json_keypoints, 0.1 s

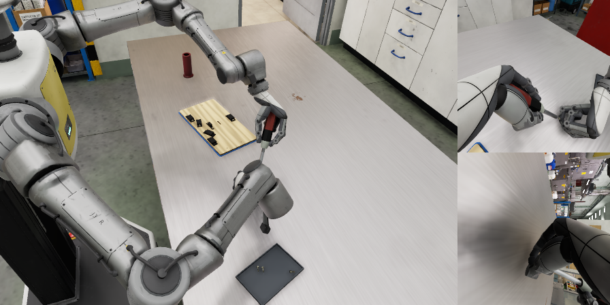R 615 -203 12, 53 52 -67, -70 71 0, 0, tips 18 43 122, 20 55 123, 7 48 70, -11 46 62. L 673 -134 129, -42 -43 -80, -89 36 27, 19, tips 15 -31 134, 26 -66 135, 7 -66 135, -11 -47 60. Base. Camera 327 -848 794, 22 70 -67, 95 -30 0
{"right": {"points": [551.0, -265.9, 92.3, 621.5, -210.3, 12.1, 607.5, -196.1, 12.1], "thumb": [18.5, 43.4, 122.1], "index": [19.8, 55.2, 123.1], "middle": [7.4, 47.8, 70.1], "ring": [-10.7, 45.7, 62.2]}, "left": {"points": [722.7, -82.6, 225.5, 655.2, -127.4, 134.8, 690.3, -141.5, 124.2], "thumb": [15.3, -30.7, 134.1], "index": [26.2, -66.1, 134.6], "middle": [7.1, -66.2, 134.8], "ring": [-11.0, -46.9, 60.2]}, "base": [0.0, 0.0, 0.000]}

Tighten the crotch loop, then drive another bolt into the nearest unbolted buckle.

{"right": {"points": [551.0, -266.1, 92.3, 621.8, -210.7, 12.0, 607.3, -196.0, 12.0], "thumb": [16.5, 47.3, 120.8], "index": [21.1, 51.1, 120.4], "middle": [7.4, 47.9, 70.1], "ring": [-10.7, 44.9, 62.7]}, "left": {"points": [717.3, -88.4, 215.8, 656.7, -135.8, 122.9, 678.3, -144.5, 116.4], "thumb": [13.3, -61.6, 122.8], "index": [23.2, -51.2, 128.7], "middle": [5.9, -54.2, 129.5], "ring": [-11.0, -47.0, 60.2]}}
